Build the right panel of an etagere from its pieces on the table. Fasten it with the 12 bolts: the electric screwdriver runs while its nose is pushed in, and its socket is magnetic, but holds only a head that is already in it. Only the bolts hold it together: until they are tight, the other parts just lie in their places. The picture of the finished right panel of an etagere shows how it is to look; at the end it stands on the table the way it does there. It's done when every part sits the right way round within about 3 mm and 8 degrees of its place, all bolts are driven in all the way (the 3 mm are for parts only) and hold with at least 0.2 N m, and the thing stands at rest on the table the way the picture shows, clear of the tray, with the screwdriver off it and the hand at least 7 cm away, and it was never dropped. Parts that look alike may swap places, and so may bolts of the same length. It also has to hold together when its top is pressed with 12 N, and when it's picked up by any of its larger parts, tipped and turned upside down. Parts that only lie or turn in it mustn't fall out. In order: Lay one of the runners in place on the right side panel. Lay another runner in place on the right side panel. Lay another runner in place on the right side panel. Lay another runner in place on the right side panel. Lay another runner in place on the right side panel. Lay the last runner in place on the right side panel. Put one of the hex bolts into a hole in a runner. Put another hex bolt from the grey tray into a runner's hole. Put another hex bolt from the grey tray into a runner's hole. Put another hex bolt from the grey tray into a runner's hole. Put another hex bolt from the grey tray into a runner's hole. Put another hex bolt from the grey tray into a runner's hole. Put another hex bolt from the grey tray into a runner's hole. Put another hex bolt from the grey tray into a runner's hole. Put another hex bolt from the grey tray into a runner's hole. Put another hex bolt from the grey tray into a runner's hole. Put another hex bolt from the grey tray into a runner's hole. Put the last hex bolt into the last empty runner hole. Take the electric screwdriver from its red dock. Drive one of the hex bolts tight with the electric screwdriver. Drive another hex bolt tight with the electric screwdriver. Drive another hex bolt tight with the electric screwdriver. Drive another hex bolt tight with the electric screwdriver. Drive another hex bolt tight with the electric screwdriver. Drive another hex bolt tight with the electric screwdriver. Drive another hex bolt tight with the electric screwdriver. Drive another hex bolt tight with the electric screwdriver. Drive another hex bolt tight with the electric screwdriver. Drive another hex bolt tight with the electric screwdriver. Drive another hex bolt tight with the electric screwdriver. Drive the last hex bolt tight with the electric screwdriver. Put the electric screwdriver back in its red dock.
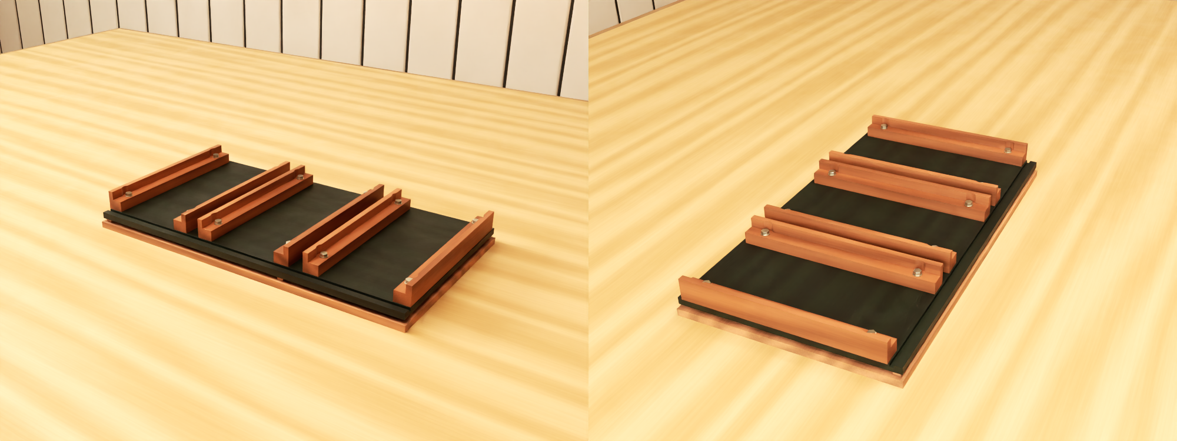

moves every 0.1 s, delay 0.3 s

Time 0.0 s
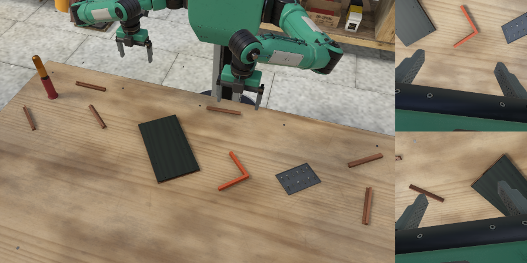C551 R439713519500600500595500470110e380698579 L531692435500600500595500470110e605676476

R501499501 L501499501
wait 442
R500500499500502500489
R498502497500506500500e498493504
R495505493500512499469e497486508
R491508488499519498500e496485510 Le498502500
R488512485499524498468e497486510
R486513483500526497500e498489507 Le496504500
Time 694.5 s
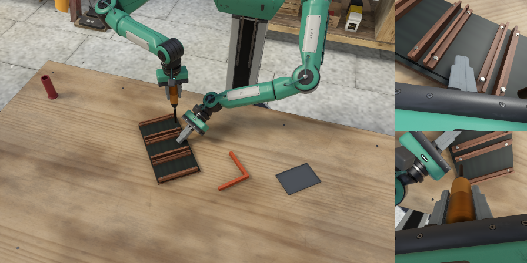C551 R477732483500600500402500478033e414682553 L479776462434551445436500577000e602713489

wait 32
R501500498
R501502494
R501503493
R500504495
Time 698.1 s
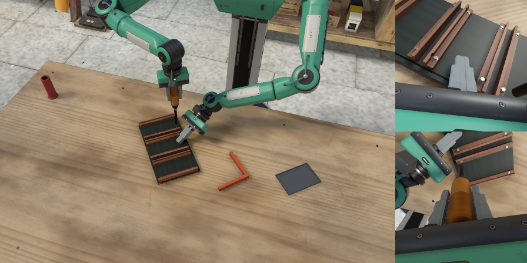C551 R477732483500600500402500478033e415682552 L479776462434551445436500577000e602713489

R500504498
R500503500
R500502501
R499502501
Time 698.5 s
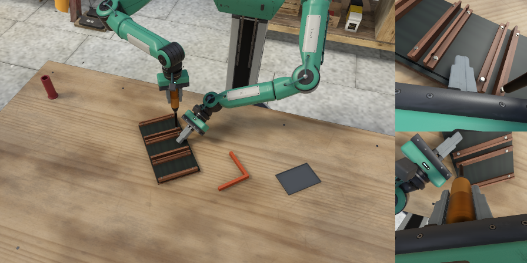C551 R477734480500600500402500478033e416683550 L479776462434551445436500577000e602713489

R499502501
R500501501
R500501501
R500501501
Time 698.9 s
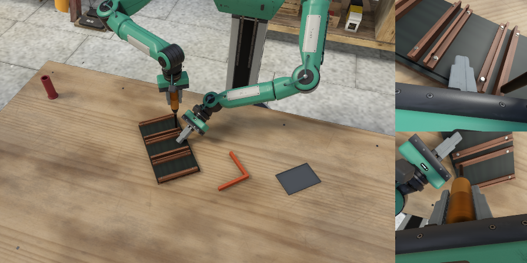C551 R477736480500600499402500478033e416684551 L479776462434551445436500577000e602713489

hold
hold
hold
hold
hold
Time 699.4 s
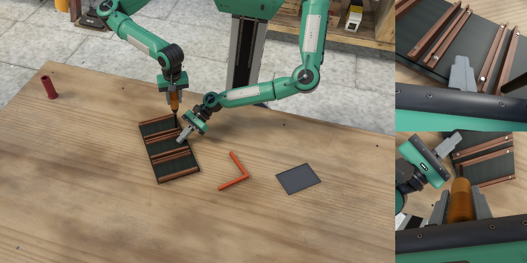C551 R477736480501600499402501478033e416684551 L479776462434551445436500577000e602713489

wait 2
R499501501
R499502501
hold
R499504501
R499505502
R499505502
R500505501
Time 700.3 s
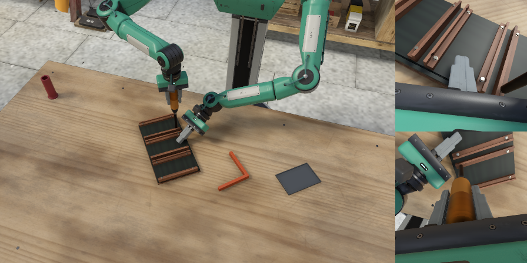C551 R477736481501600499402501478033e416684552 L480776462434551445436500577000e602713489

R501505501
R500504500
R500504500
R500505501
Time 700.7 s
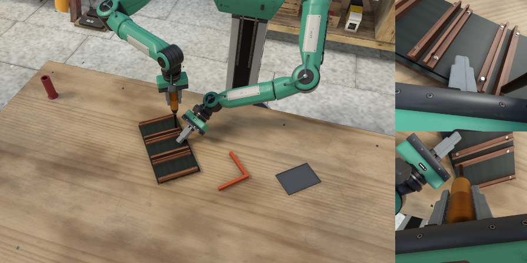C551 R477737481501600499402500478033e416684552 L480776462434551445436500577000e602713489

hold
hold
hold
R500503500
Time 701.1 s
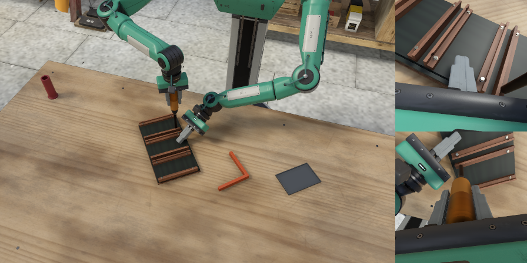C551 R477738481501600499402500478033e416684552 L480776462434551445436500577000e602713489

hold
hold
hold
R500504501
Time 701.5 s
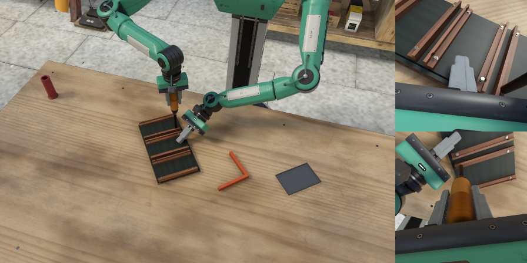C551 R477738481501600499402500478033e416684552 L480776462434551445436500577000e602713489

hold
R500504501
R500505500
hold
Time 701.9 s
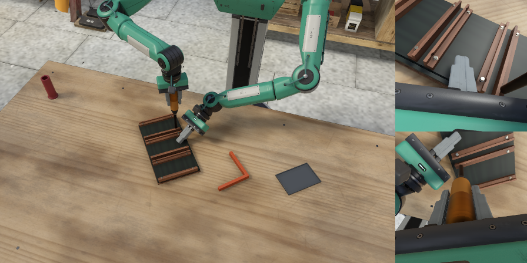C551 R477738481501600499402500478033e416685552 L480776462434551445436500577000e602713489

R500505501
R500505501
hold
hold
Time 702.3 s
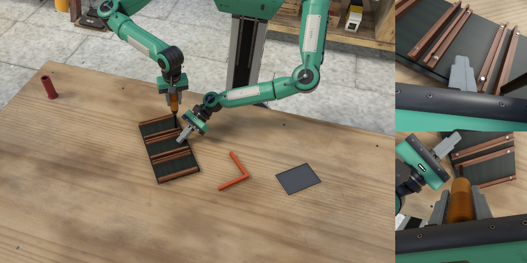C551 R477738481501600499402500478033e416685552 L480776462434551445436500577000e602713489

R500505500
hold
R500505501
R500505501
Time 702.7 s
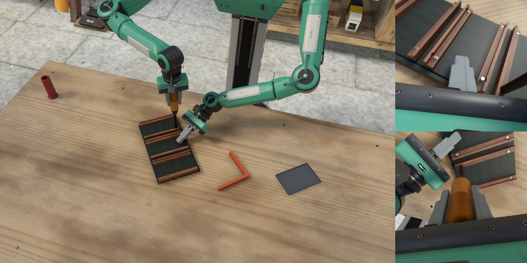C551 R477738481501600499402500478033e416685552 L480776462434551445436500577000e602713489

hold
hold
R500505501
hold
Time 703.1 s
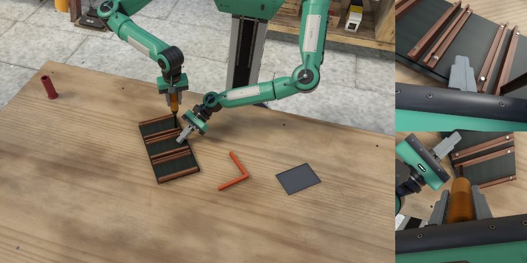C551 R477738481501600499402500478033e416685552 L480776462434551445436500577000e602713489

R500505501
hold
hold
R500505501
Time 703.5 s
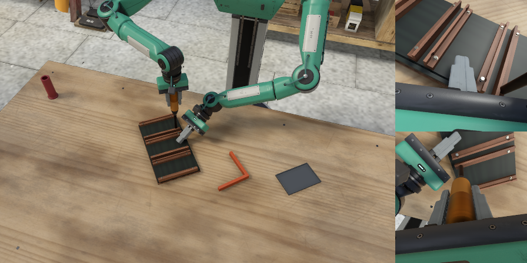C551 R477739481501600499402500478033e416685552 L480776462434551445436500577000e602713489

hold
hold
hold
R500505501
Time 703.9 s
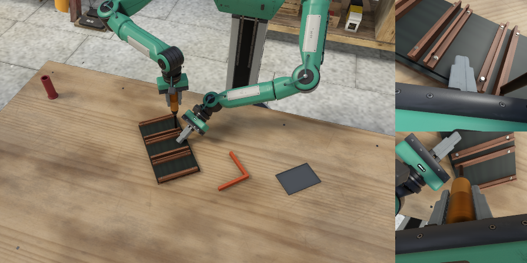C551 R477739481501600499402500478033e416685552 L480776462434551445436500577000e602713489

hold
hold
R500505501
hold
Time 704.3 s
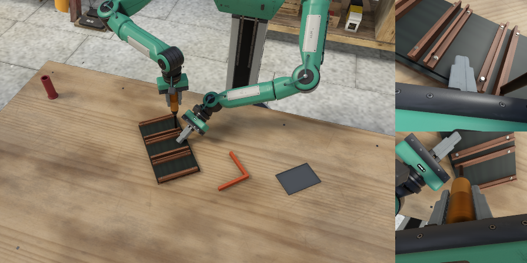C551 R477739481501600499402500478033e416685552 L480776462434551445436500577000e602713489

hold
hold
R499505501
hold
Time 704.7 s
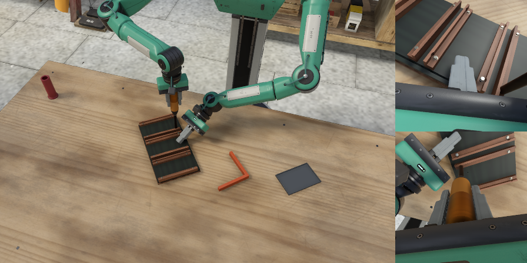C551 R477739481501600499402500478033e416685552 L480776462434551445436500577000e602713489

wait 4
R500504501
R500501501
R500496501
R500491501
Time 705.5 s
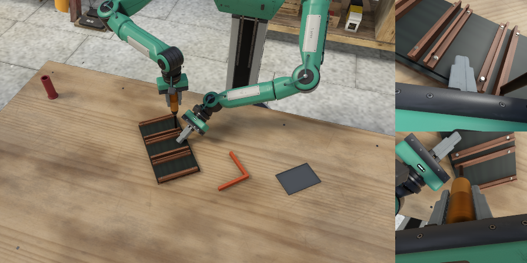C551 R477739481501600499402501478033e416685552 L480776462434551445436500577000e602713489

R502488499
R505483494
R508486488
R509492484
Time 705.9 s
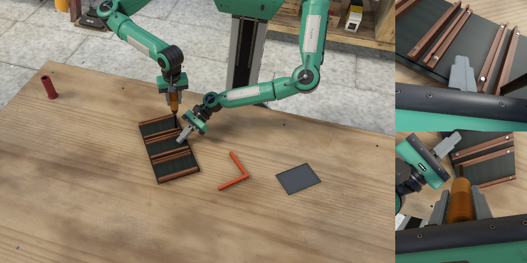C551 R477737481501600499402500478033e416685552 L479776462434551445436500577000e602713489

R508496487
R504498494
hold
hold
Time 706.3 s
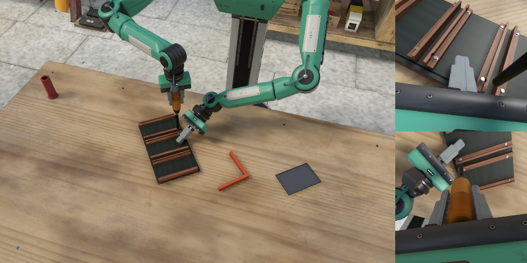C551 R479733476500600500402500478033e419683547 L479776462434551445436500577000e602713489

hold
R500499500
hold
hold
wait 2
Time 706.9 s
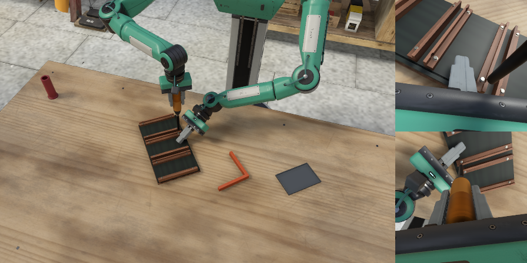C551 R480732475500600499402500478033e419683546 L479776462434551445436500577000e602713489

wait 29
R500501497
R500504494
R500505495
R500504497
R500502499
R501502500
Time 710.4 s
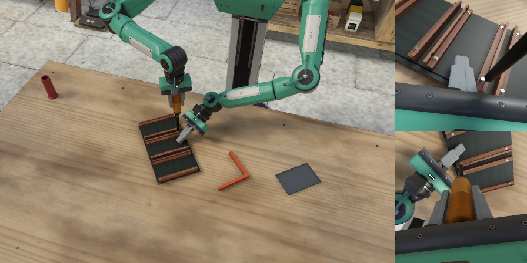C551 R480734473500600500402500478033e420683545 L479776462434551445436500577000e602713489

R501501501
R501501501
R500500500
R500500500
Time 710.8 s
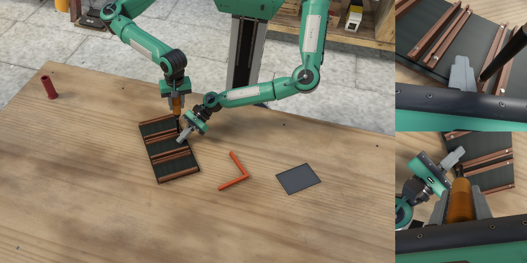C551 R480735473500600500402500478033e421684545 L479776462434551445436500577000e602713489

hold
hold
hold
hold
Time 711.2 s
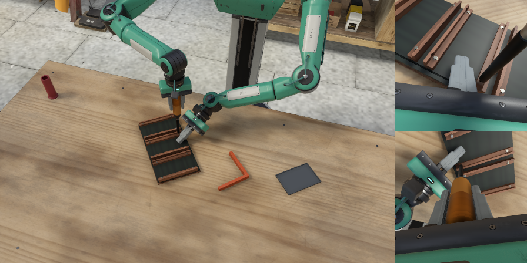C551 R480736473500600499402500478033e421684545 L479776462434551445436500577000e602713489

hold
hold
hold
hold
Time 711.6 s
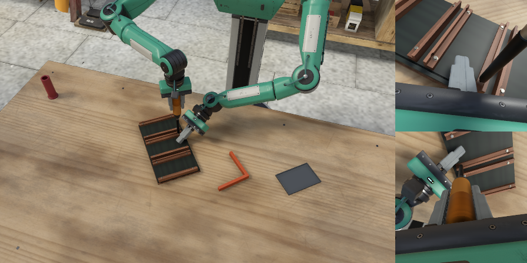C551 R480736473500600499402500478033e421684545 L479776462434551445436500577000e602713489

R500501500
R500503500
R500504500
R500505500
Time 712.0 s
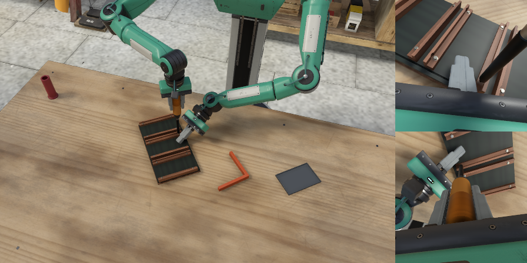C551 R480736473500600499402500478033e421684545 L479776462434551445436500577000e602713489

R500505500
R500504500
R501504500
R501505501
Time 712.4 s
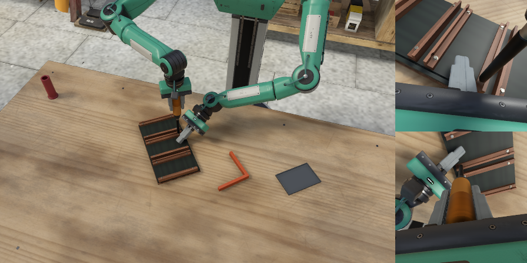C551 R480737473501600499402500478033e421684545 L480776462434551445436500577000e602713489

hold
hold
hold
hold
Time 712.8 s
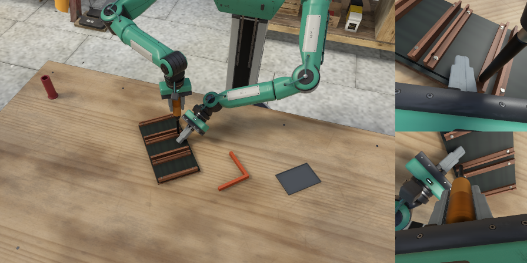C551 R480738473500600499402500478033e421685545 L480776462434551445436500577000e602713489

hold
hold
hold
hold
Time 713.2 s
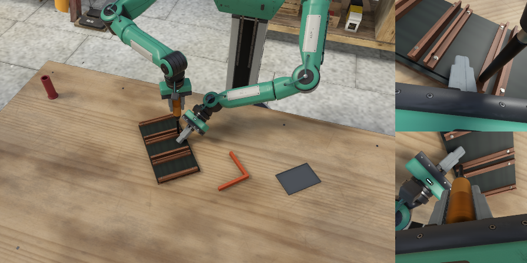C551 R480738473500600499402500478033e421685545 L480776462434551445436500577000e602713489

R500504500
hold
hold
R501504500
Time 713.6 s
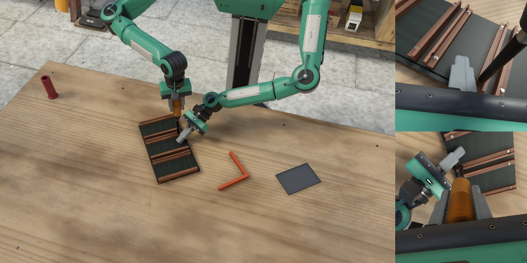C551 R480738473500600499402500478033e421685545 L480776462434551445436500577000e602713489

hold
R500504501
R500504501
hold
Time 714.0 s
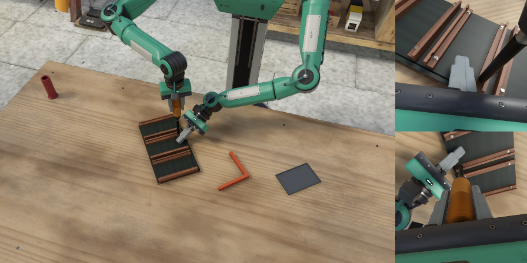C551 R480738473501600499402500478033e421685545 L480776462434551445436500577000e602713489

R501505500
hold
hold
R500505501
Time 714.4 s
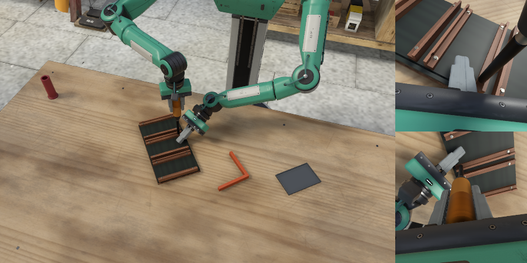C551 R480738473501600499402500478033e421685545 L480776462434551445436500577000e602713489

hold
hold
hold
R501505500
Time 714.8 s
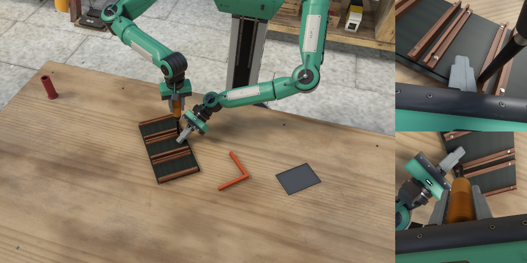C551 R480738473500600499402500478033e421685545 L480776462434551445436500577000e602713489

hold
R500505501
R500505501
hold
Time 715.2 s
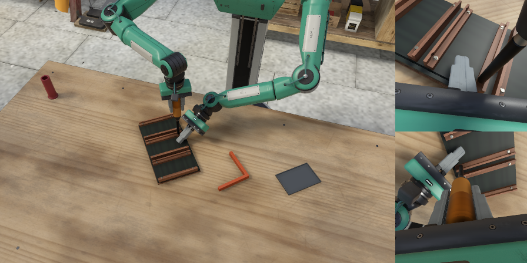C551 R480739473500600499402500478033e421685545 L480776462434551445436500577000e602713489

hold
hold
R500505501
hold
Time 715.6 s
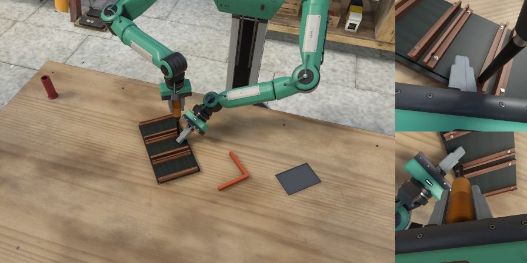C551 R480739473500600499402500478033e421685545 L480776462434551445436500577000e602713489

R500505501
hold
hold
hold
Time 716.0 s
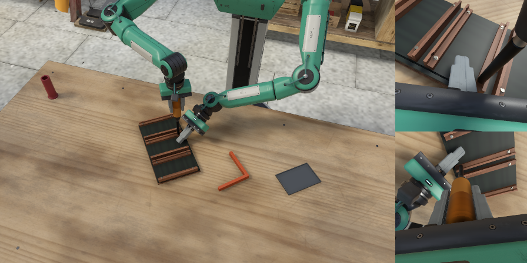C551 R480739473501600499402500478033e421685545 L480776462434551445436500577000e602713489

R500505500
hold
hold
hold
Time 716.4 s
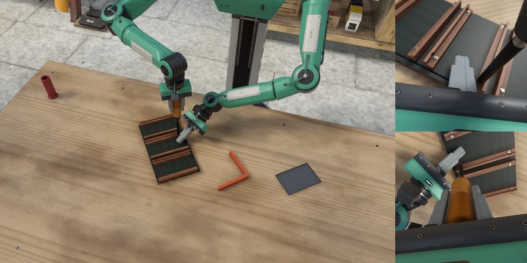C551 R480739473500600499402500478033e421685545 L480776462434551445436500577000e602713489

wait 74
R500503501
R500500501
R500496501
R501491501
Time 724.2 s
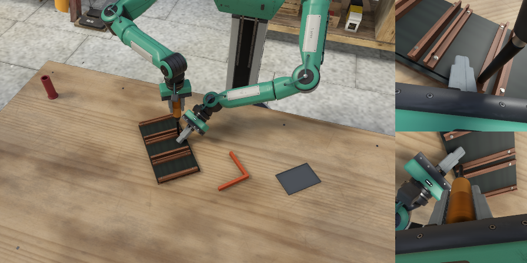C551 R480739473501600500402500478033e421685545 L480776462434551445436500577000e602713489

R501483501
R500472500
R495468502 L503509501
R490466505 L503508501
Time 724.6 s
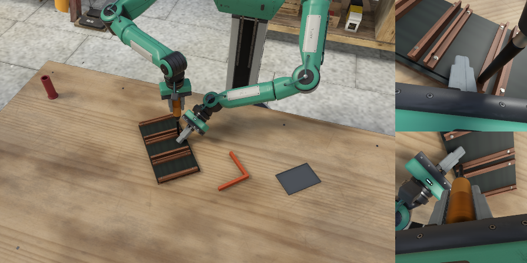C551 R480738473500600499402500478033e421685545 L479776462434551445436500577000e602713489

R478470510 L502503501
R467477516 L502497502501500498509
R459483519 L504487504
R457486521 L507476507501500499524
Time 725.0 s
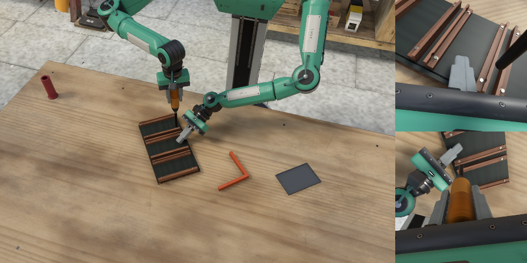C551 R478727474500600499402500478033e418679546 L480776462434551445436500577000e602713489

R456487522 L513468512
R456486521 L518463515500500500520
R456487519 L521461516
R455487518 L522460515500500501512
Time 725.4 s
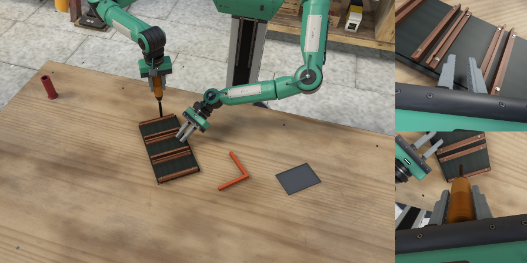C551 R460717481501600499402501478033e408674558 L481771464435553446436500577028e604710486

R454489519 L520463514
R455491520 L515469513
R455491520 L508482509
R455491519e493487528 L503493504
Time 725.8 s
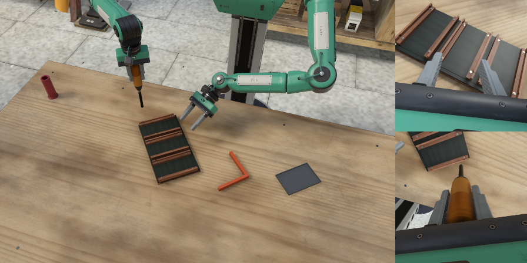C551 R443713489501600499402500478033e401669574 L488757469435553446436500577058e614703481

R455492519
R455492521
R456493522
R455492521
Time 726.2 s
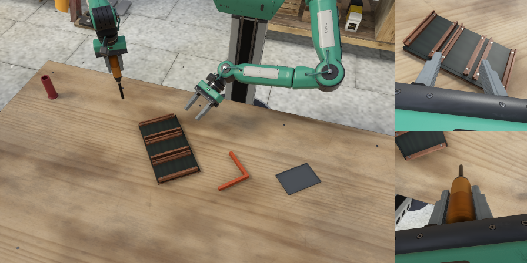C551 R420709498501600499402501478033e396664588 L493746474435553446436500577060e617700479

R454493520
R454493520
R453495521
R453496521
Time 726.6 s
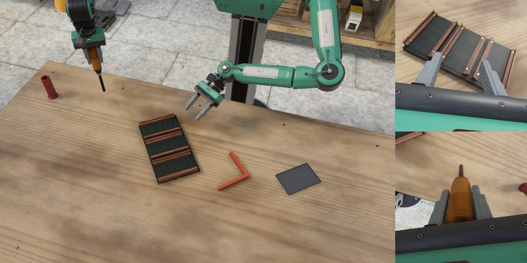C551 R400706507501600499402500478033e395659600 L493746474435553446436500577060e618700479

R454497521
R455497521
R455497520
R454497520
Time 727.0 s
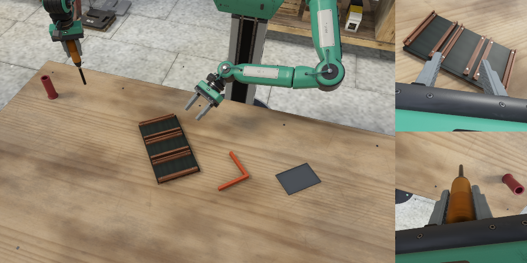C551 R381705515501600500402501478033e395656608 L493746474435553446436500577060e618700479

R458498519
R463499518
R467500516
R469501514
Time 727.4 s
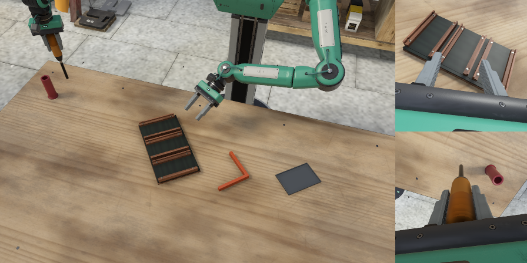C551 R358705525501600500402501478033e395655611 L493746474435553446436500577060e618700479

R470502513
R472502512
R476502510
R481501509
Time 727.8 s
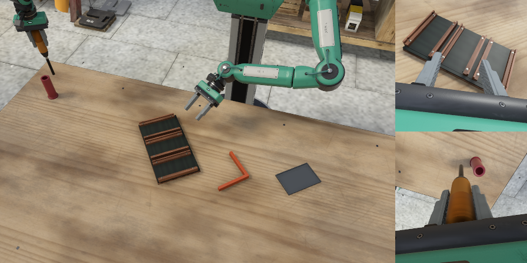C551 R342706532501600499402500478033e395656609 L493746474435553446436500577060e618700479

R490500506
hold
hold
hold
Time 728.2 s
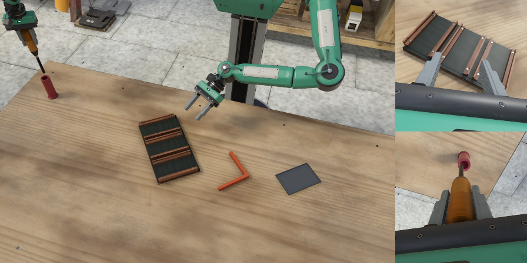C551 R330708536500600499402500478033e395657605 L493746474435553446436500577060e618700479

hold
hold
R502500501
R502507501
R502517501
